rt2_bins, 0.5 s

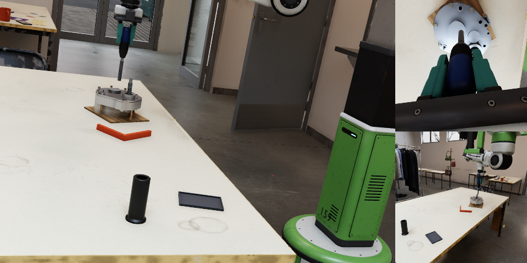R 701 -485 279, 1 1 -100, -100 2 -1, 34. Base. Camera 1125 1524 553, -34 -90 -27, -94 31 17

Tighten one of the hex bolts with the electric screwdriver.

0 116 103 112 127 129 121 255 128 128 128
